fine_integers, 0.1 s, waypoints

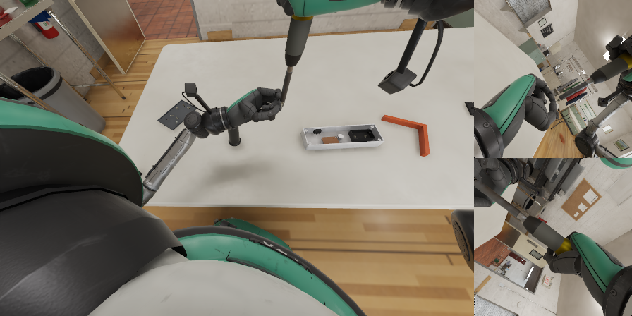R 456 111 425, 78 62 -5, -62 78 -7, 0, tips 35 63 103, 20 36 70, 5 35 70, -9 31 65, -22 30 62. L 408 65 236, -9 -98 19, -100 9 -5, 0, tips 17 -39 106, 19 -51 108, 7 -43 70, -10 -41 62, -21 -39 57. Base. Head 26 54. Camera 125 32 500, 41 25 -88, 43 -90 -6
45634,11079,42495,-5937,15310,4605,0,3523,6251,10343,1976,3595,7043,512,3497,6999,-904,3093,6484,-2158,3021,6217,40801,6531,23552,9818,-11380,12588,0,1744,-3874,10605,1934,-5134,10763,664,-4329,7029,-960,-4104,6223,-2082,-3947,5652,0,0,0,4461,9407

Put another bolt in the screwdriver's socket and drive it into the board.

45468,10994,42388,-5999,15343,4623,0,3396,6520,10196,2068,4362,5568,456,4376,5786,-1076,4157,5427,-2174,3915,4716,40736,6448,23537,9831,-11342,12563,0,1742,-4095,10548,1951,-5151,10777,653,-4322,7096,-972,-4023,6294,-2059,-3945,5648,2,-8,0,4326,9415
